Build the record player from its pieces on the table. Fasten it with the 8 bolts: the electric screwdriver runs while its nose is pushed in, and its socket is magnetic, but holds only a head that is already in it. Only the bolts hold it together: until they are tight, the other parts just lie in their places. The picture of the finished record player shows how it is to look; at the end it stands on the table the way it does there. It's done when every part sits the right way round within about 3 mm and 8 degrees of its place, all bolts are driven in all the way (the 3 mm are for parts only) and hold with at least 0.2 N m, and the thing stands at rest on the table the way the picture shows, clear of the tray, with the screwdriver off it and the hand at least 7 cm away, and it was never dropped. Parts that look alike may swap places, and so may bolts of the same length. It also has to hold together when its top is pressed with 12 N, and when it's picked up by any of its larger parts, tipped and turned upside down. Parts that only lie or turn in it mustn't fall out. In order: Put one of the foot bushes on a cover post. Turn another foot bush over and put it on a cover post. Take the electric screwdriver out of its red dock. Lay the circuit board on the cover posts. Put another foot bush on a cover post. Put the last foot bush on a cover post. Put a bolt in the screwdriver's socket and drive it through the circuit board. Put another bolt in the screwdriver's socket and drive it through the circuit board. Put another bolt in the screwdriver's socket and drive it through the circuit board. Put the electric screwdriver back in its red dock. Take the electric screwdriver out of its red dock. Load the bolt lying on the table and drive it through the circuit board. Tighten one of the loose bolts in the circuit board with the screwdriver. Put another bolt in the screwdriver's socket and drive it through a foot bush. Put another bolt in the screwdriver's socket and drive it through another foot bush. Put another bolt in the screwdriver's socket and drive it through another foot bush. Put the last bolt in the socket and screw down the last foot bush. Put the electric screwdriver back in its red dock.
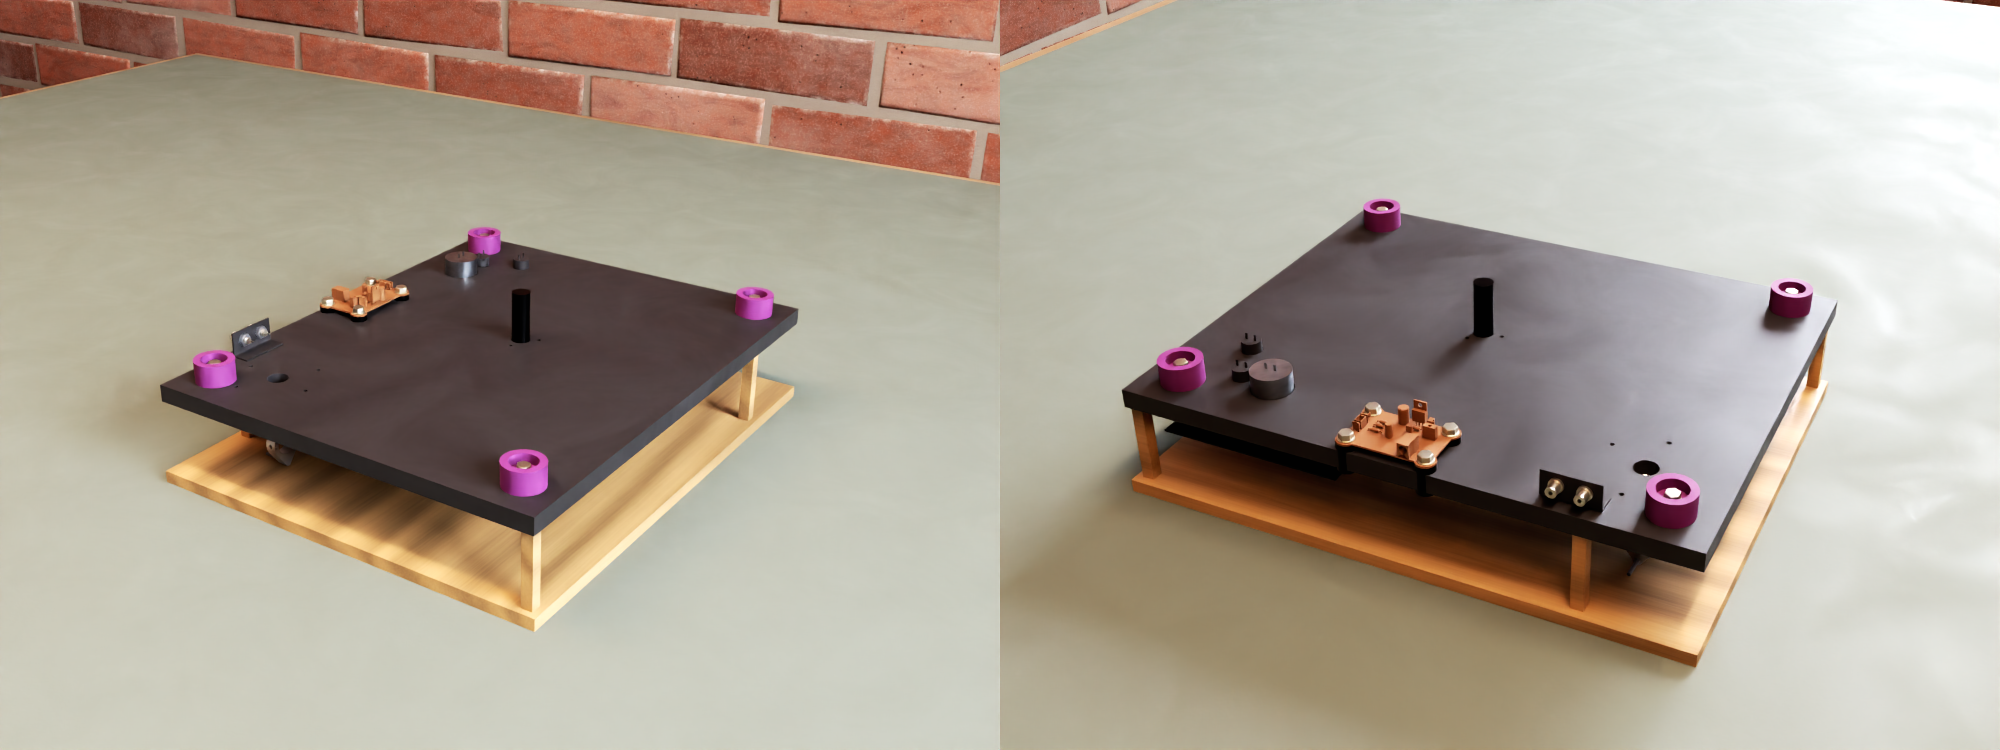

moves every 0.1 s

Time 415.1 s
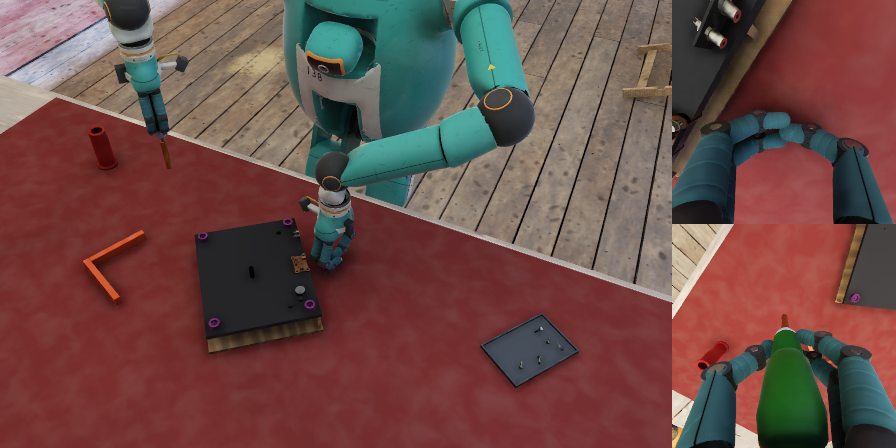C545 R412672490500600500538500407017t500483645i512521646m488514646e381620558 L500728449500600500565500576000t500504628i512497630m488496630e567637444

L501499499500496502500
L503496498501488506500
L505494497504480511500
L508492495507472516500i500503499e541498505
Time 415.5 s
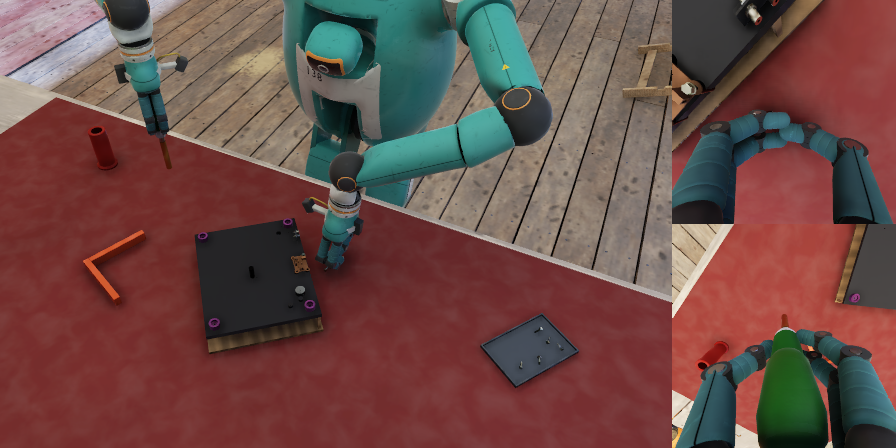C545 R412672490500600500538500407017t500483645i512521646m488514646e381620558 L501726448487599503545503589000t500504629i512497630m488497630e574637444

R506499497500500499500 L510492494510468518500
R517498491 L509492494513467518500
R529497485499500498500 L509492494515467517500t500497498i500503498m500503498
R539496480499500498500 L509491494517468517500
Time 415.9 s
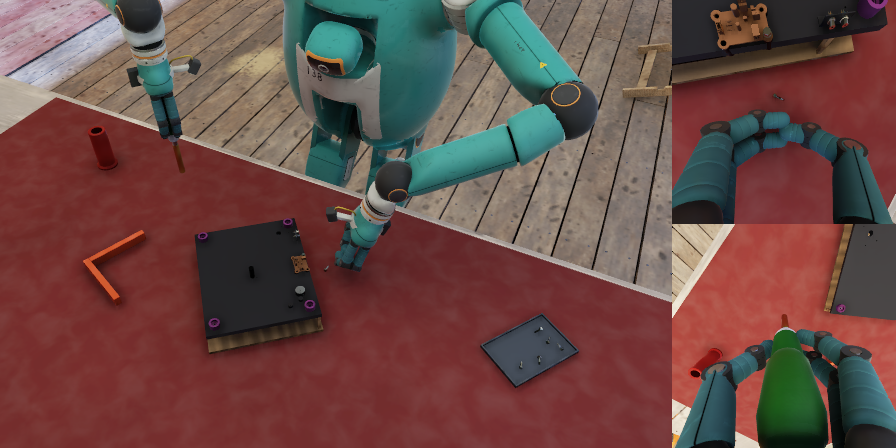C545 R421671485502600499538499407017t500483645i512521646m488514646e383621552 L504722446459591509497489599000t500504629i512497630m488497630e594637449

R546496477499500497500e515502462 L509491494520470517500
R548496475499500497500 L509492494523471516500
R547495474499500497500 L509492494524472515500
R547495473499500497500 L509491494526474515500
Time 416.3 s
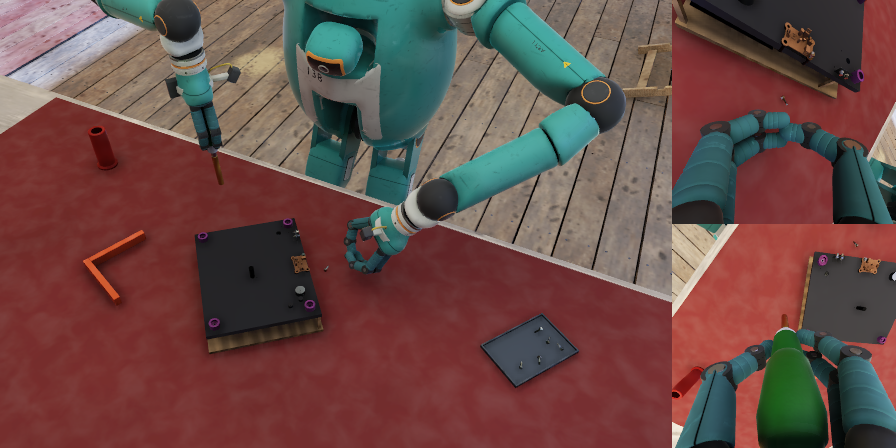C545 R442670474506600499538496407017t500483645i512521646m488514646e391622535 L508718443434574514463451579000t500504629i512497630m488497630e608639456

R548496474499500497500 L509492495528476515500
R547497475499500497500 L508493495530478515500
R545498475499501497500 L508493495532480515500
R546497476498501497500e532497471 L508492495533482514500
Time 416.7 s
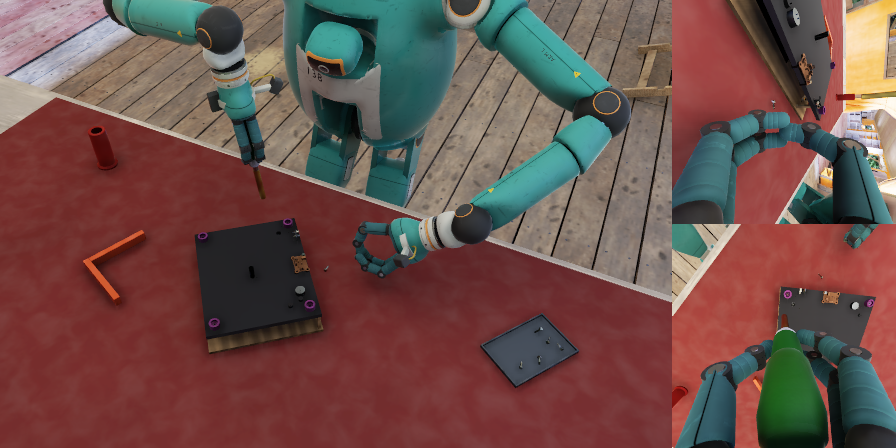C545 R463669462510599498537494407017t500483645i512521646m488514646e404624518 L511714441415549518458415533000t500504629i512497630m488497630e617649465

R547496475498500497500 L508491495534485514500
R546496474499500497500 L507492495536487514500
R546499474499500497500 L507494495537490513500
R547497474498500497500 L507492494537492513500
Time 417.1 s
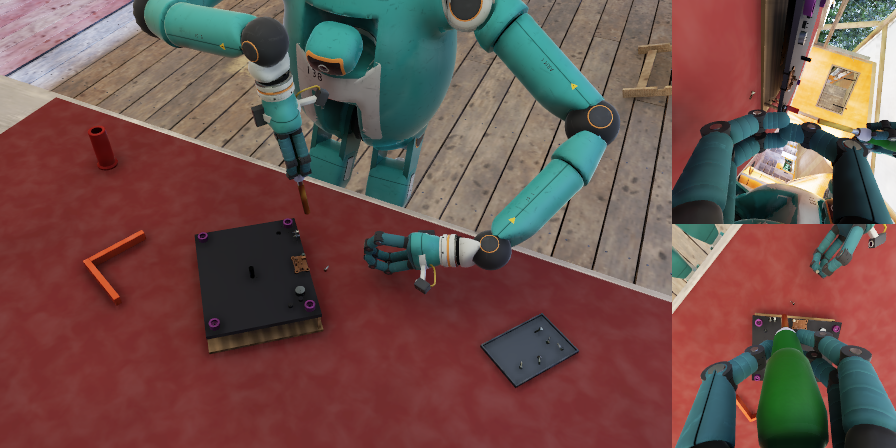C545 R484668451514599496537491407017t500483645i512521646m488514646e421623506 L514709438404520521475406475000t500504629i512497630m488497630e618660471

R547496476498500497500 L506493495534495512500
R548497476498500497500 L505495497527497510500
R543501478 L503496498518499506500
R533507484499500498500e533499491 L501498500509500503500e497501498
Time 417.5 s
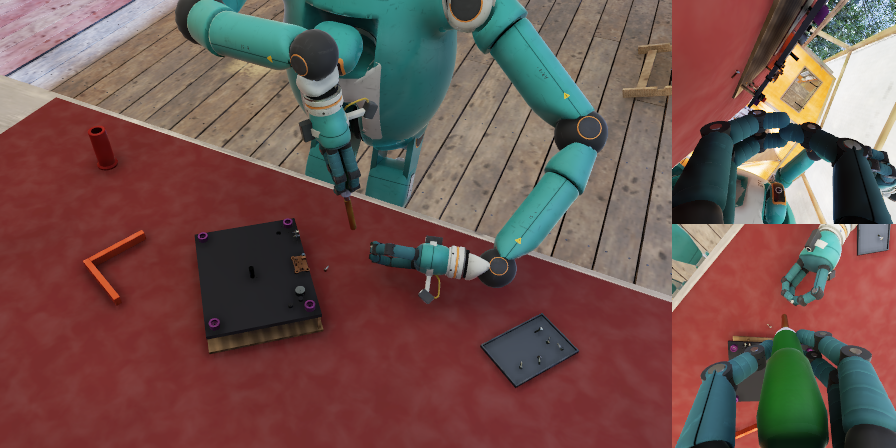C545 R504668441518598495536489408017t500483645i512521646m488514646e441622498 L516707437402500521487419442000t500504629i512497630m488497630e615666473

R520511490
R508510496
R502506500
hold
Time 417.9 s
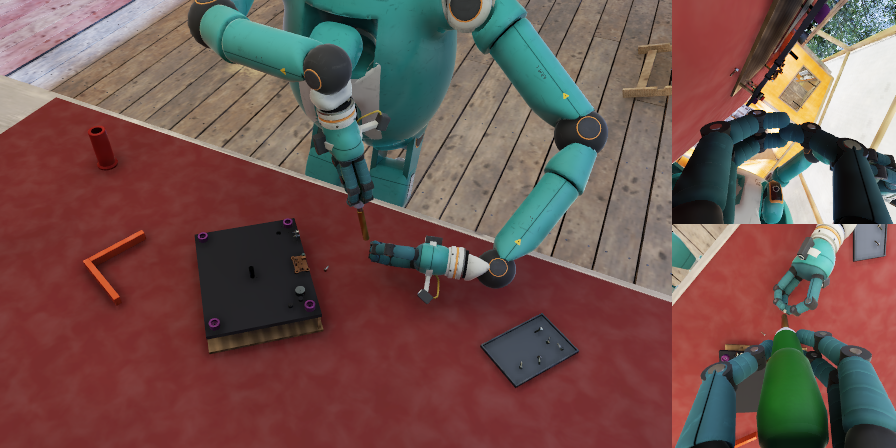C545 R508672439519598494536488408017t500483645i512521646m488514646e447623497 L516707437402500521488420442000t500504629i512497630m488497630e615666472

hold
hold
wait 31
R501501500
R503503500
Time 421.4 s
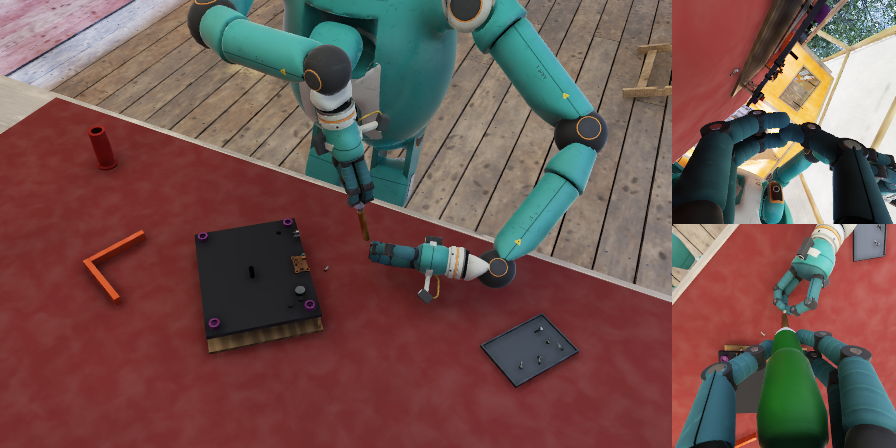C545 R508672439519598494536488408017t500483645i512521646m488514646e447623497 L516707437402500521488420442000t500504629i512497630m488497630e615666472

R504504501
R504505501
R504505501
R502504501
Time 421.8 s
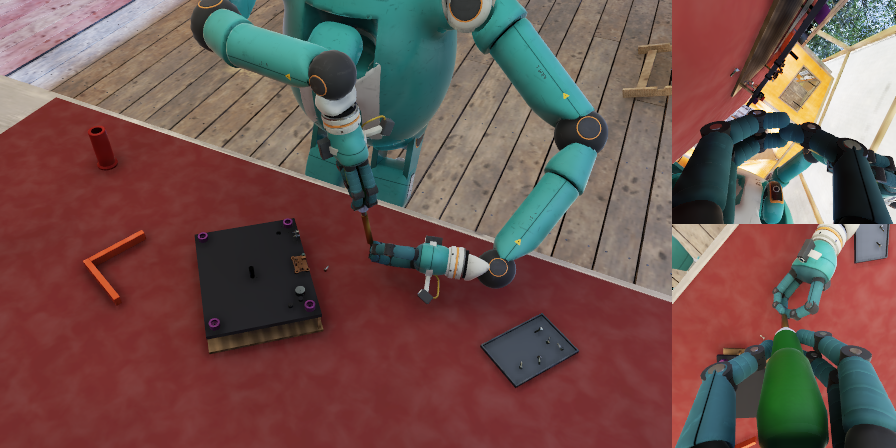C545 R510675439519598494536488408017t500483645i512521646m488514646e448625497 L516707437402500521488420442000t500504629i512497630m488497630e615666472

hold
R500500500
hold
hold
hold
